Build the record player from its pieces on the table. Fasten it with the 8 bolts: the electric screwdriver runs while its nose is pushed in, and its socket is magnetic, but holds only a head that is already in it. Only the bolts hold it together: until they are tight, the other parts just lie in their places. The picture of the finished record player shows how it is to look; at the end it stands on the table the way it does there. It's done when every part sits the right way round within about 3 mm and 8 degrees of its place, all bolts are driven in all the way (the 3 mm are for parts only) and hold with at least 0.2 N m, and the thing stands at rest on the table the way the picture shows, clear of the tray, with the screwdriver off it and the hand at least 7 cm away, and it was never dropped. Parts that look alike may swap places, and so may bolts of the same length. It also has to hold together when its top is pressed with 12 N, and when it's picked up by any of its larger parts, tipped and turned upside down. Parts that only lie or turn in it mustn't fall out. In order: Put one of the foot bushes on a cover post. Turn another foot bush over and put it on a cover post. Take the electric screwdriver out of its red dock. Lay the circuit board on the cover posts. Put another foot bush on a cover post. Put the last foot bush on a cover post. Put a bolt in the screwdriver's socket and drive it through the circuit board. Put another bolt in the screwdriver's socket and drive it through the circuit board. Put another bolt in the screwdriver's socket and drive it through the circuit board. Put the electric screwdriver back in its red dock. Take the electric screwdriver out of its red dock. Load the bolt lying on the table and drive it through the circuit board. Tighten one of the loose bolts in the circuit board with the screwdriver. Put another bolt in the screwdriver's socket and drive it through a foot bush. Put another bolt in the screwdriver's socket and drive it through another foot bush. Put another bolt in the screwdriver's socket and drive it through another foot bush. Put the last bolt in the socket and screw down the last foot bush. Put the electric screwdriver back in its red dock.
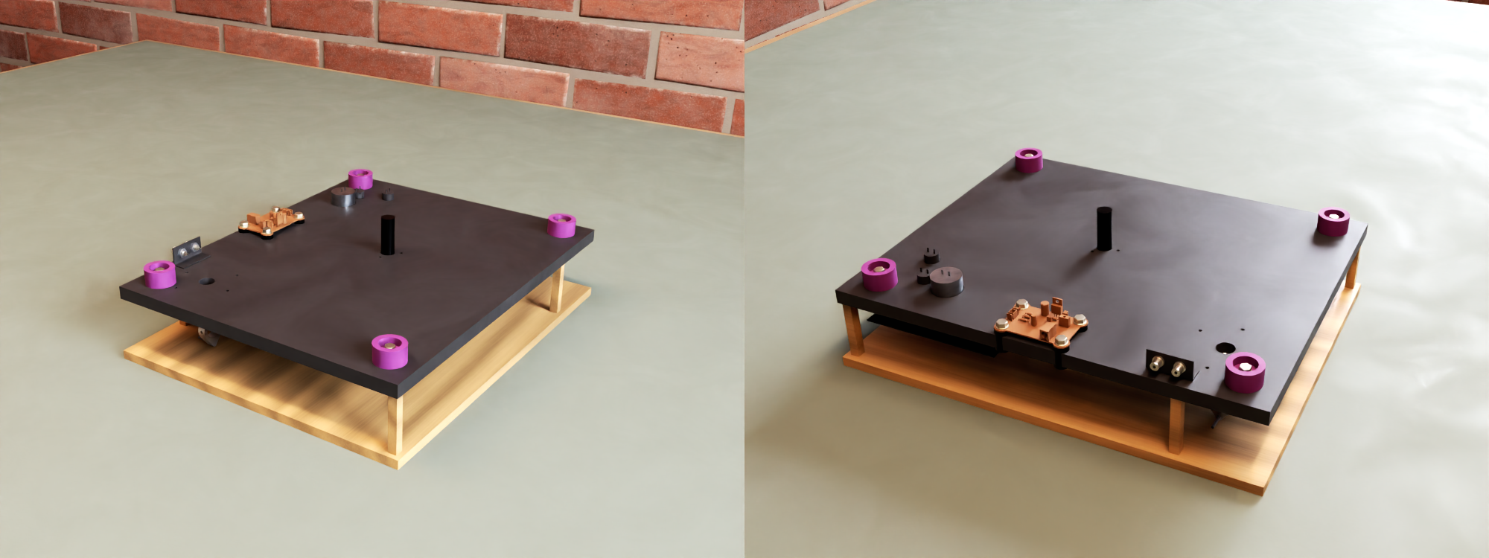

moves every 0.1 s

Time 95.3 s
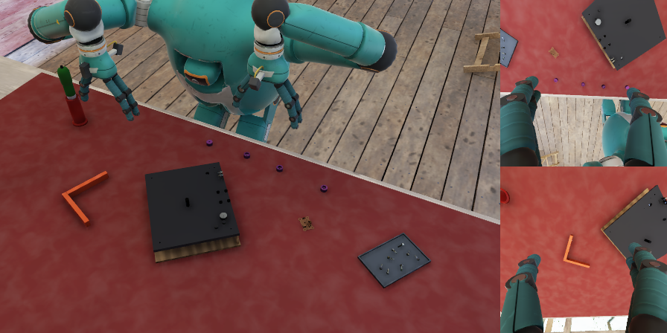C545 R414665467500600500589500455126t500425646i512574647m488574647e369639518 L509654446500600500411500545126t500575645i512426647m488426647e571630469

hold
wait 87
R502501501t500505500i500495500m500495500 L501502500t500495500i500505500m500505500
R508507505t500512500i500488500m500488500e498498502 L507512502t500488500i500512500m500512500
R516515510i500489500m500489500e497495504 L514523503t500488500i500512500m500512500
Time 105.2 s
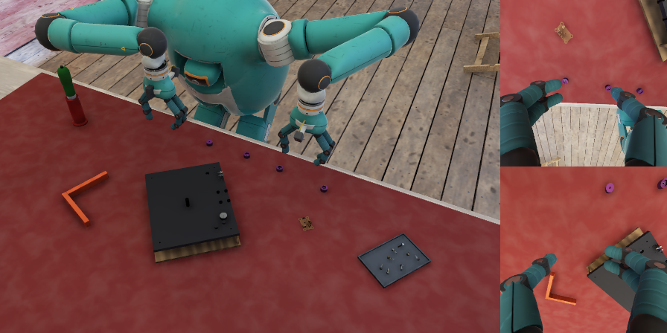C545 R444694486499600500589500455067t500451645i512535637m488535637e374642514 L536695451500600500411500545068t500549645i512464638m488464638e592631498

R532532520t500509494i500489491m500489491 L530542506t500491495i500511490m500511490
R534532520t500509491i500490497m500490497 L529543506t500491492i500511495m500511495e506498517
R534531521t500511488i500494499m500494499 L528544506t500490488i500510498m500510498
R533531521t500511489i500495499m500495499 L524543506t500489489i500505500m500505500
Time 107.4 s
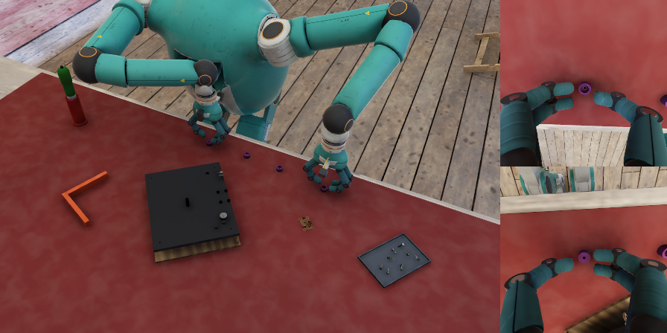C545 R470725503500600500589500455025t500478629i512521631m488521631e396660503 L553726455500600500411500545025t500522629i512479631m488479631e594629504

R500502499 L499502500
R499506498 L498505499
R499507498 L498507499
R500507499 L499506500
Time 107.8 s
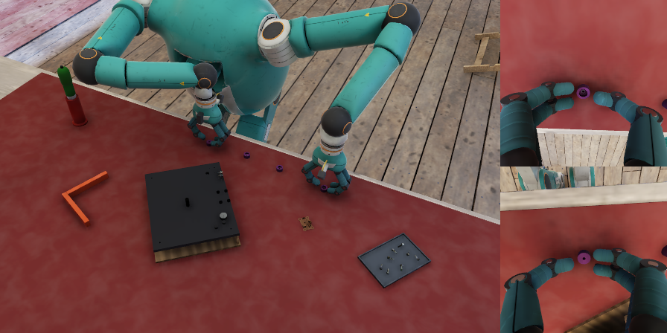C545 R470727502500600500589500455025t500478629i512521631m488521631e395662503 L552728454500600500411500545025t500522629i512479631m488479631e593629503

R500506500 L500506500
R500505500 L500506500
R500503500 L500505500
hold
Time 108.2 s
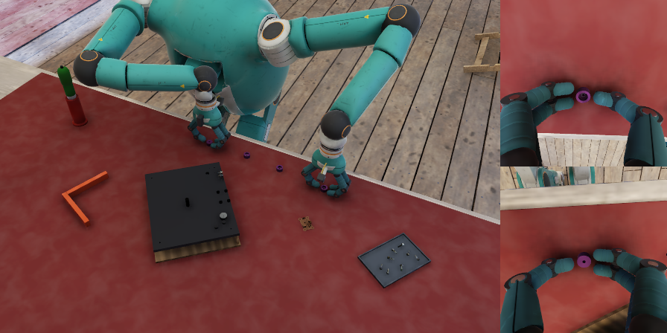C545 R470729502500600500589500455025t500478629i512521631m488521631e396663503 L552730454500600500411500545025t500522629i512479631m488479631e593630501

hold
Rt500505500i500496500m500496500 Lt500495500i500504500m500504500
Rt500506500i500495500m500495500 Li500505500m500505500
Ri500495500m500495500 Lt500495500i500505500m500505500
Rt500503500i500495500m500495500 Lt500497500i500505500m500505500
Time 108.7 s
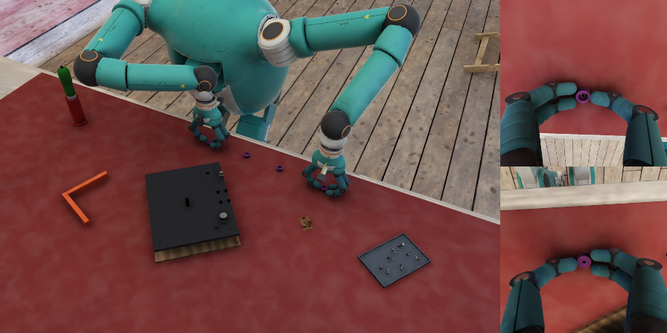C545 R470729502500600500589500455016t500483629i512516631m488516631e396663503 L552730454500600500411500545017t500517629i512483631m488483631e593630501

Rt500502500i500495500m500495500 Lt500498500i500505500m500505500
Rt500502500i500495500m500495500 Lt500497500i500505500m500505500
Rt500498500i500498500m500498500 Lt500501500i500501500m500500499
Rt500500499i500499499m500499499 Lt500500499i500501499m500500499
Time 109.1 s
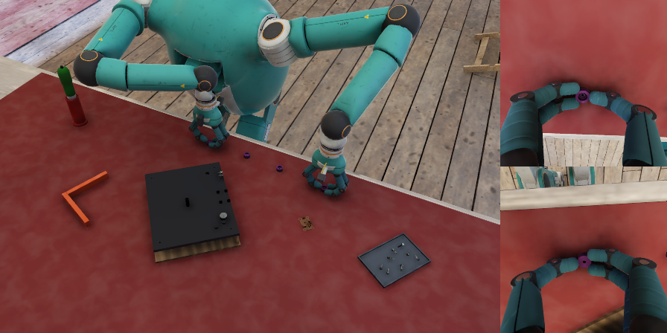C545 R470729502500600500589500455011t500484630i512513631m488512631e396663503 L552730454500600500411500545012t500516630i512487631m488487631e593630501

R500501500 Lt500499498
Rt500503499i500498499m500498499 Lt500497499i500502499m500503500
Lm500503499
hold
